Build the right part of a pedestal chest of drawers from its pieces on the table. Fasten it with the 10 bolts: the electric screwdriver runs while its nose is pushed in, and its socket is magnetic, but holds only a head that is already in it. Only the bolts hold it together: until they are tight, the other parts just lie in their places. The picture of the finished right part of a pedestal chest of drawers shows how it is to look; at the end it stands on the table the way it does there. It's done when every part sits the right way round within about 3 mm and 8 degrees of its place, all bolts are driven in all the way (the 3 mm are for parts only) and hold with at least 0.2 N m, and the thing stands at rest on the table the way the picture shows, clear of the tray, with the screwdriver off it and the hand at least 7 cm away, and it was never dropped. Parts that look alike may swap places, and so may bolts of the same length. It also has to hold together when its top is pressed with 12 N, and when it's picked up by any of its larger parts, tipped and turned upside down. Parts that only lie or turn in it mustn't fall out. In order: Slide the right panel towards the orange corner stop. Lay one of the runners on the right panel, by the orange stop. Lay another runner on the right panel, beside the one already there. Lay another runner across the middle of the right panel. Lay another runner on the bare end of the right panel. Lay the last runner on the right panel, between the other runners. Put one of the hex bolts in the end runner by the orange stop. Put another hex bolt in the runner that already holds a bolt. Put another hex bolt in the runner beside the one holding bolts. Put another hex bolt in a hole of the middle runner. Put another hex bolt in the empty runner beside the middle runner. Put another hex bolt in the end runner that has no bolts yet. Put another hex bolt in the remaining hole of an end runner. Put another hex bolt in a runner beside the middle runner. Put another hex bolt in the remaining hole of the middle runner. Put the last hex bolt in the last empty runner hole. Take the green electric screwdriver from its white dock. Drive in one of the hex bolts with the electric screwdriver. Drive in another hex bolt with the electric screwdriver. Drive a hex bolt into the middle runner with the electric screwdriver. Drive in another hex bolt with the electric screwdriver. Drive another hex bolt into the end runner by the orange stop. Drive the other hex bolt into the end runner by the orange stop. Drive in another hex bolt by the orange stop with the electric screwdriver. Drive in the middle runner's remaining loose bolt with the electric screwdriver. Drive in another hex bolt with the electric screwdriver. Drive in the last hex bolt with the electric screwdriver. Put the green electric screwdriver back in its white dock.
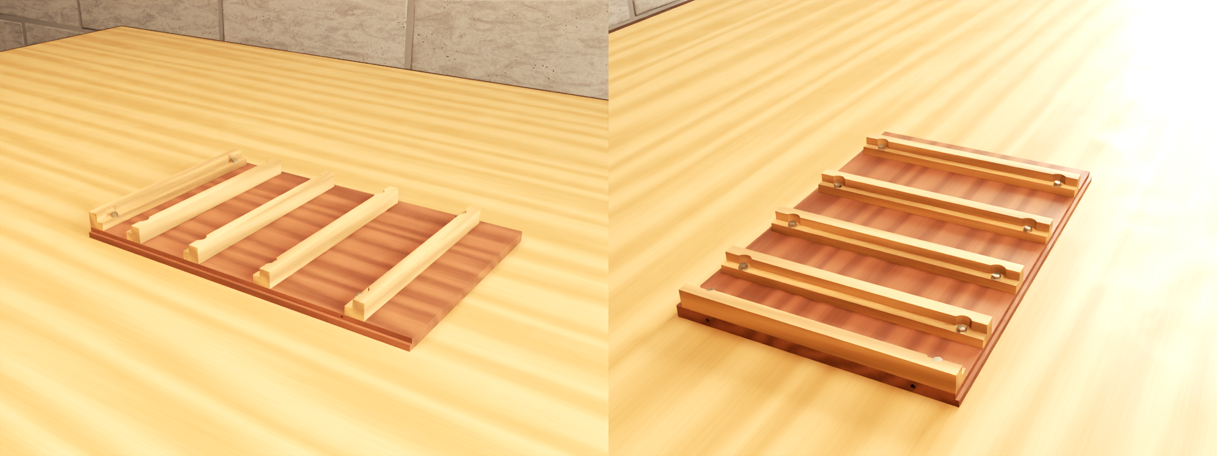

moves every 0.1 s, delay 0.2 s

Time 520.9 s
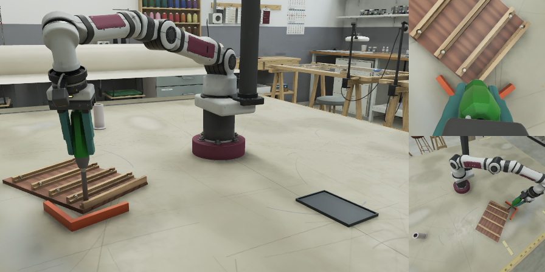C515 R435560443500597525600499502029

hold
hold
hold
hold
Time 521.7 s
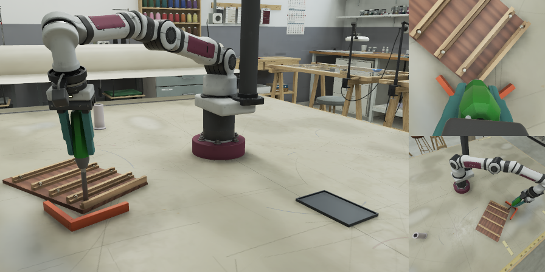C515 R435560443500597525600499502029

R499504500
hold
R499504500
hold
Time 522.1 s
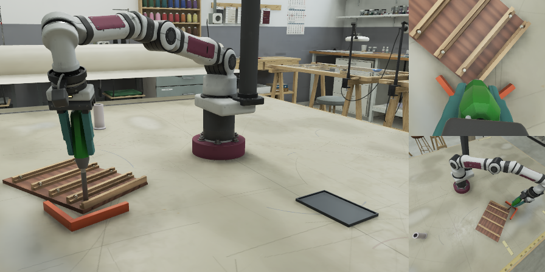C515 R435560442500597525600499502029

R500504500
hold
hold
hold
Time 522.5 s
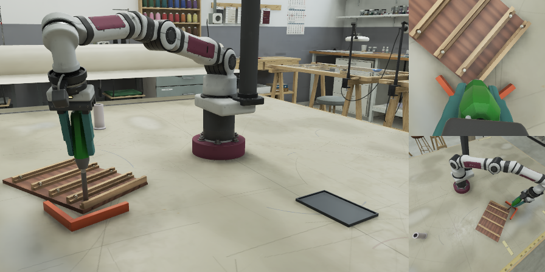C515 R435560442500597525600500502029

hold
R500504500
hold
R500504500
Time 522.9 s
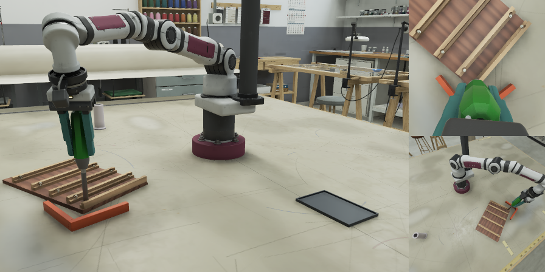C515 R435560442500597525600500502029

hold
hold
hold
hold
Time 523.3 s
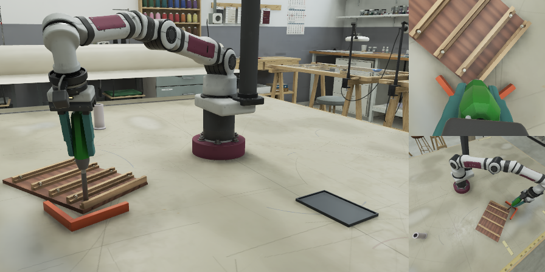C515 R435560442500597525600500502029

hold
R499504500
hold
hold
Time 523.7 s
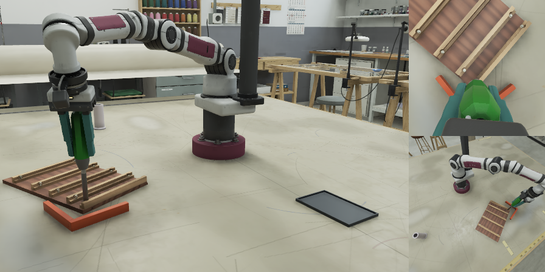C515 R435560442500597525600500502029

hold
hold
hold
hold
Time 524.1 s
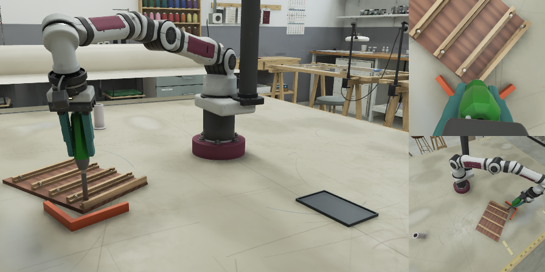C515 R435561442500597525600499503029

hold
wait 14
R499503499
R499502499
R499500500499500501500
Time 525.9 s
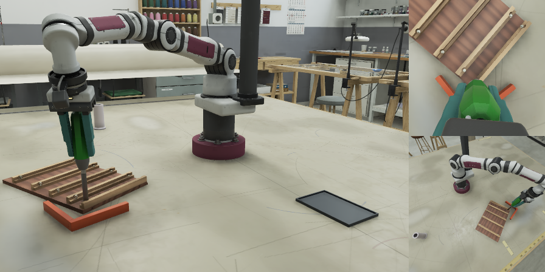C515 R435560442500597525600499502029

R500498502498500501500
R499498504497500500500
R500498505495500500500
R500499508493500501500
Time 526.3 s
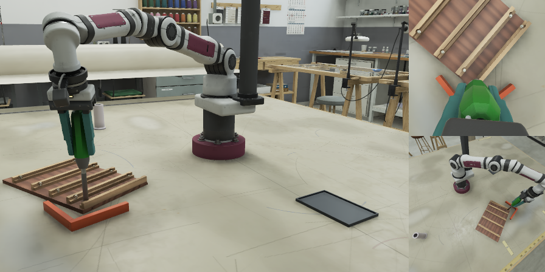C515 R435560443500597523600500502029

R500500509491500501500
R500500510491500500500
R500500511491500500500
R500500511491500500500
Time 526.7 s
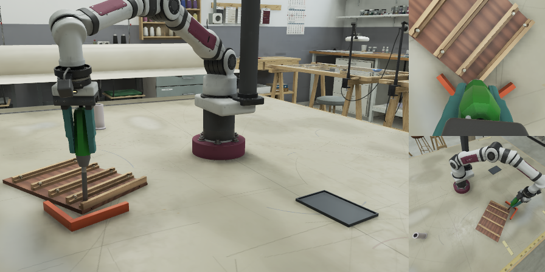C515 R435560446499599512600500502029

R499500511492500499500
R499501511492500499500
R500501511492500500500
R500500510493500500500
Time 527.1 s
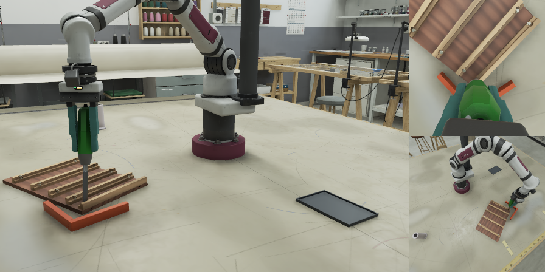C515 R435561450500600495600500502029

R499499509495500500500
R500497507497500501500
R500496504497500500500
R500497503
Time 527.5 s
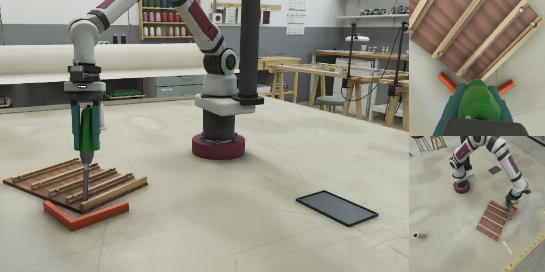C515 R435561454500598482600500502029

R500496502
R500495502501499501500
R500494502501498501500
R502493501501494503500
